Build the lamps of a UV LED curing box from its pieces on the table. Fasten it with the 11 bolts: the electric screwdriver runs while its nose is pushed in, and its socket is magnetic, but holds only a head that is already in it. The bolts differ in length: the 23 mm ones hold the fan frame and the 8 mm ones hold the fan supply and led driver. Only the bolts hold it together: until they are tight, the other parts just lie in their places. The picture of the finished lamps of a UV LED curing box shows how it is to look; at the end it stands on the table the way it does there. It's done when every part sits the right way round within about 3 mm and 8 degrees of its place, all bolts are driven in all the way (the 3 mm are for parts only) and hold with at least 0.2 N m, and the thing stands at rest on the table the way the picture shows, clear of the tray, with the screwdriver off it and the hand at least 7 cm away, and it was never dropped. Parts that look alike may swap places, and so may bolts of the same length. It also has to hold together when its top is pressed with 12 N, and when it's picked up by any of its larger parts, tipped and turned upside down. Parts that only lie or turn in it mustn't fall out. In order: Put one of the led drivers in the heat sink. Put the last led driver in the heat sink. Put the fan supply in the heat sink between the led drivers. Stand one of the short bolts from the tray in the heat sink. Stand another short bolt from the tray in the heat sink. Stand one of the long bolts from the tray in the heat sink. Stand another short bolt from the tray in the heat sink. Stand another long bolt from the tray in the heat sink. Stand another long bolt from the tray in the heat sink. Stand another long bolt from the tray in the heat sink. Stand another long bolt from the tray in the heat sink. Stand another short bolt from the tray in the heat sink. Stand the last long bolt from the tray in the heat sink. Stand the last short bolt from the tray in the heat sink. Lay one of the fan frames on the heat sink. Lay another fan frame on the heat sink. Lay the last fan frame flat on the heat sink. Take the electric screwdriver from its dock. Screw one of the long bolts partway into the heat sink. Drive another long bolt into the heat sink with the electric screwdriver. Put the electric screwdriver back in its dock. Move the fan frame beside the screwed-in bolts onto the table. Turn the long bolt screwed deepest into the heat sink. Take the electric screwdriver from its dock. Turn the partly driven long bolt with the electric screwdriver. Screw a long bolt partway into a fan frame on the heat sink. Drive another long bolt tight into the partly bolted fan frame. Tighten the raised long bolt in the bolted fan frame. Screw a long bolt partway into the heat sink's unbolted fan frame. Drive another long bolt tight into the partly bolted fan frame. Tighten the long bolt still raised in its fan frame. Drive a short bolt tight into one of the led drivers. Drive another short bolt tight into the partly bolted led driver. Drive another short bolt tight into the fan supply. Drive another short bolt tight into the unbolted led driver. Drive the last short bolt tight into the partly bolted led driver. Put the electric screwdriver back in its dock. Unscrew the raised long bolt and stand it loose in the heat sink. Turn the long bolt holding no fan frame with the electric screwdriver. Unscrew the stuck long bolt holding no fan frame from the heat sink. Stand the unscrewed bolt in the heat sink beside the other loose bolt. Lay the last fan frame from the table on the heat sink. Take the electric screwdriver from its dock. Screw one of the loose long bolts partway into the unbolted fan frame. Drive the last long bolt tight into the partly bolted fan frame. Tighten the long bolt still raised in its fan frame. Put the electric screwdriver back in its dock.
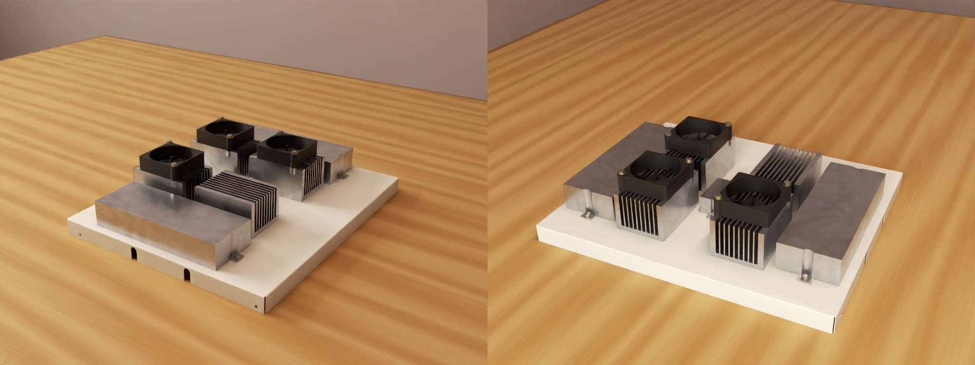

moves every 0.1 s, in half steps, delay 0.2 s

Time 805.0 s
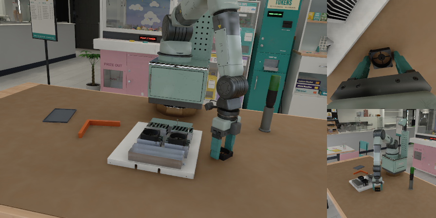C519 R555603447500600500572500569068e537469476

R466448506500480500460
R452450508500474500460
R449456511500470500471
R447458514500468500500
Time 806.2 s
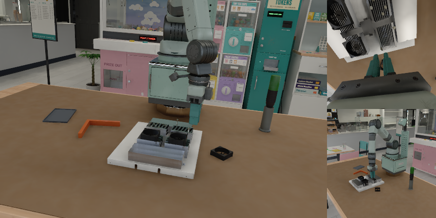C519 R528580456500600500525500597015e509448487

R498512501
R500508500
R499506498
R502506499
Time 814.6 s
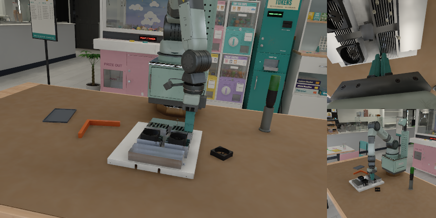C519 R526588456500600500521500598006e511453483

hold
hold
hold
hold
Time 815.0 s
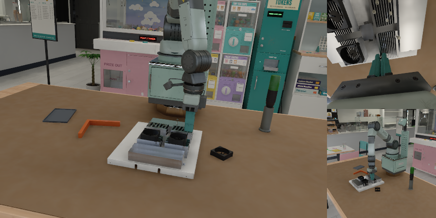C519 R526588456500600500521500598006e511453483

hold
hold
hold
hold
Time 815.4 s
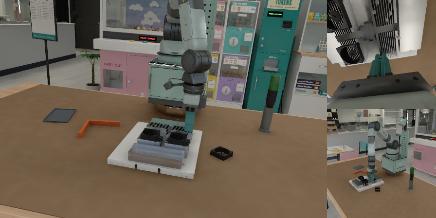C519 R526588456500600500521500598006e511453483

hold
hold
hold
hold
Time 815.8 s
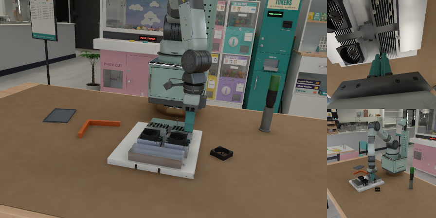C519 R526588456500600500521500598006e511453483

hold
hold
hold
hold
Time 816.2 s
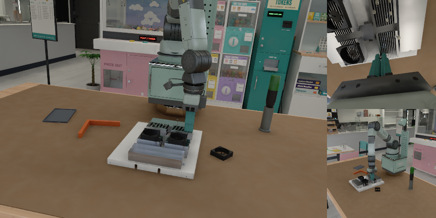C519 R526588456500600500521500598006e511453483

R500500500500494500500
R500500500500482500500
R500500500500474500500
R500500500500470500500
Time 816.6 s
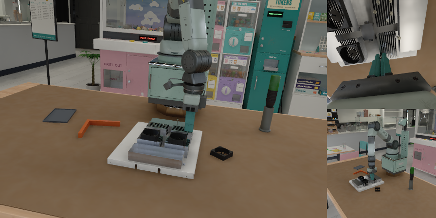C519 R526588456500600500516500599006e511453483

R500500500500466500500
R500500500500466500500
R500500500500468500500
R500500500500468500500
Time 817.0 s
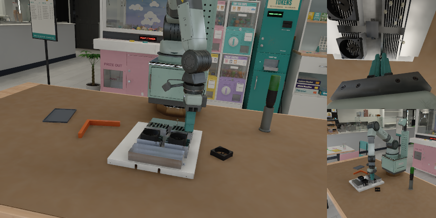C519 R526588457499600500493500600006e509454482

R500500500500468500500
R500500500500468500500
R500500500500468500500
R500500500499468498500
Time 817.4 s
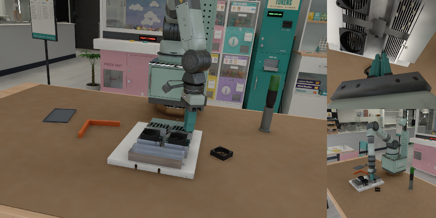C519 R526588457499600500471500596006e506454482

R500500500499466498500
R499500498500468500500
R500500500500468500500
R500500500500510500500
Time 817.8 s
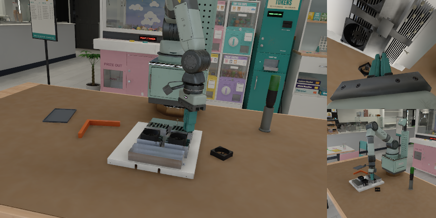C519 R526588457500600500449500586006e504455482

hold
R500500500500514500500
hold
hold
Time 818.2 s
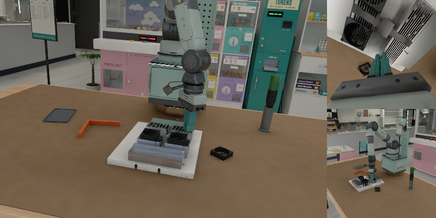C519 R526588457500600499452500588006e504455482

R500500500500500500507
hold
hold
hold
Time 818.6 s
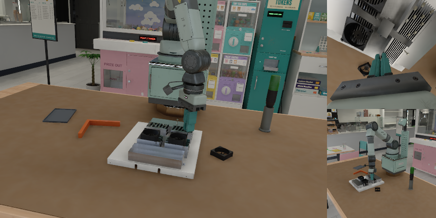C519 R526588457500600499452500588012e504455482

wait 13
R500500500500504500500
R500500500500522500500
R500500500500538500500
R500500500500548500500
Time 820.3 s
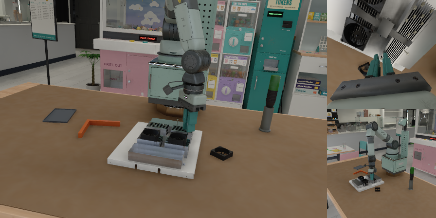C519 R526588457500600500458500591013e505454482

R499500498500548500500
R501500497500548500500
R499500498500544500500
R500500500500528500500
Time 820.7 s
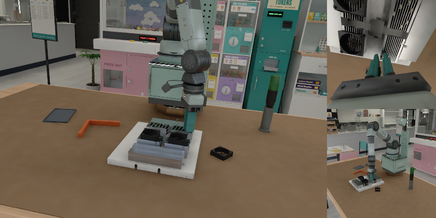C519 R526588456500600500490500600013e508454482

R500500500500510500500
hold
hold
hold
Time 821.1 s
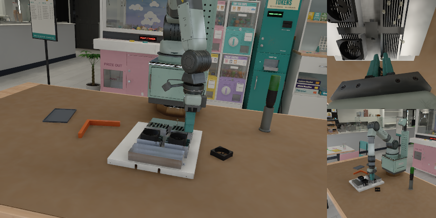C519 R526588456500600500503500600013e510454482

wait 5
R500498500500500500487
hold
hold
hold
hold
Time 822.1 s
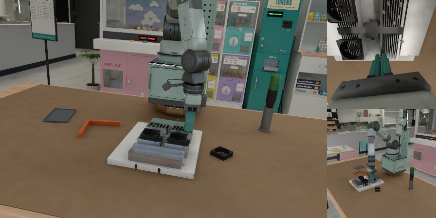C519 R526588457500600500503500600006e510453483

R500500500
hold
hold
hold
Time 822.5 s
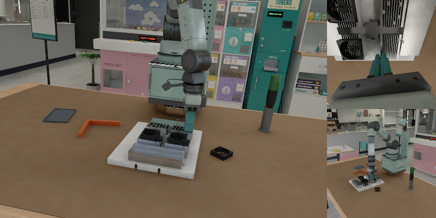C519 R526588457499600500503500600006e510453483

hold
hold
hold
hold
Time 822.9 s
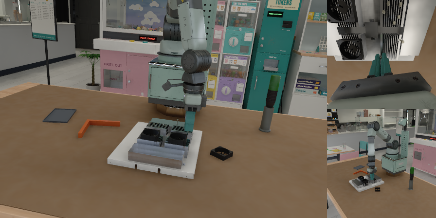C519 R526588457499600500503500600006e510453483

hold
hold
hold
hold
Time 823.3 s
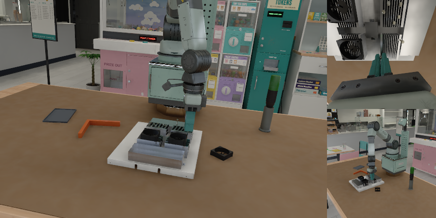C519 R526588457499600500503500600006e510453483

hold
hold
hold
hold
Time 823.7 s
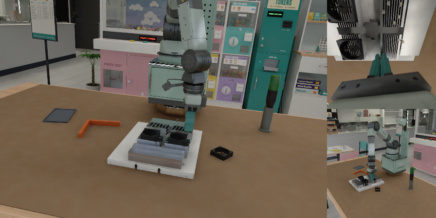C519 R526588457499600500503500600006e510453483

hold
hold
hold
hold
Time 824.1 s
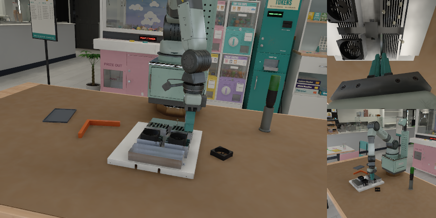C519 R526588457499600500503500600006e510453483

hold
hold
R500500500500494500500
R500500500500484500500
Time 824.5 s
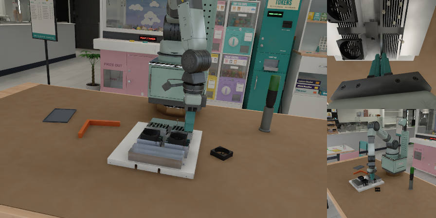C519 R526588457500600500503500600006e510453483

R500500500500478500500
R500500500500478500500
R500500500500478500500
R500500500500476500500
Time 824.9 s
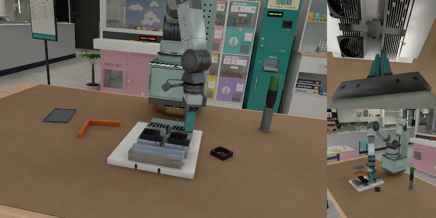C519 R526588457500600499490500599006e509454482

R500500500500476500500
R500500500500478500500
R500500500500478500500
R500500500500478500500
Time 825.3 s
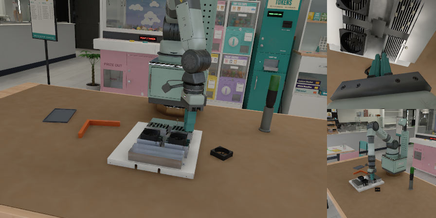C519 R526588457500600499474500596006e507454482

R500500500500478500500
R500500500500478500500
R500500500500476500500
R500500500500476500500
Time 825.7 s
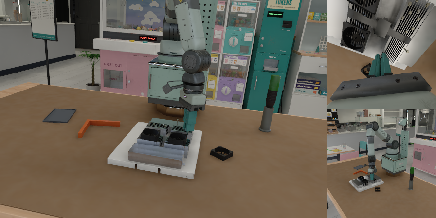C519 R526588456499600499459500591006e505454482

R500500500500476500500
R500500500500478500500
R500500500500478500500
R500500500500478500500
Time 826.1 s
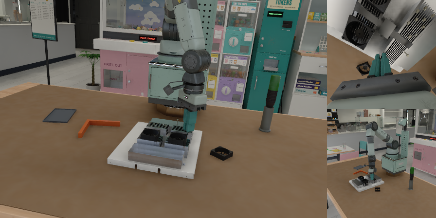C519 R526588456499600499444500583006e503455482

R500500500500476500500
R500500500500478500500
R500500500500502500500
R500500500500510500500
